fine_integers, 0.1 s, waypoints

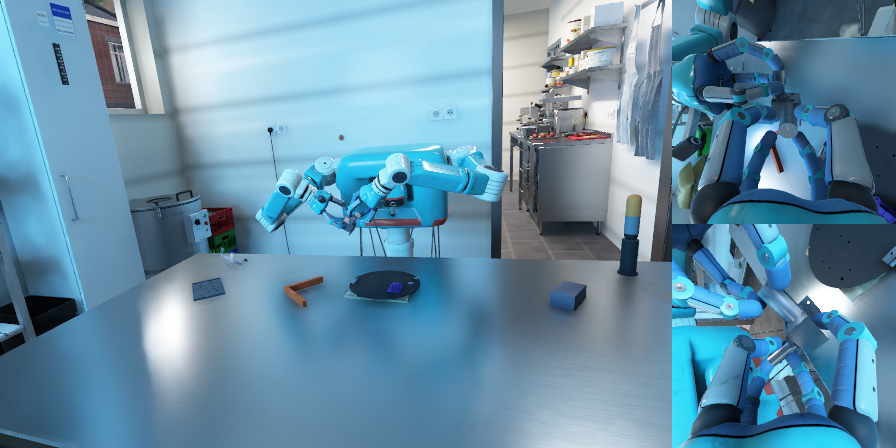R 408 -95 189, -27 75 -60, -30 -66 -69, 10, tips 0 -12 122, 47 0 123, 0 11 123, -22 0 122. L 449 -47 207, -27 -70 -66, -85 50 -18, 32, tips 0 25 122, 21 0 123, 0 -21 123, -23 0 123. Base. Camera 1599 291 483, -91 -32 -24, -31 95 -9
40771,-9469,18896,-22478,2074,4813,957,0,-1210,12179,4724,0,12284,0,1087,12288,-2189,0,12221,44910,-4745,20657,11033,-21351,7225,3204,0,2452,12224,2060,0,12281,0,-2092,12288,-2310,0,12286,0,0,0

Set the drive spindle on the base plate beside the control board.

40756,-9474,19038,-22514,2023,4680,0,0,1641,9801,-376,200,9987,0,-3027,8037,1908,200,9020,44900,-4728,20620,11091,-21381,7208,3626,0,2449,12306,2421,0,12287,0,-2505,12297,-2533,0,12281,-55,0,1
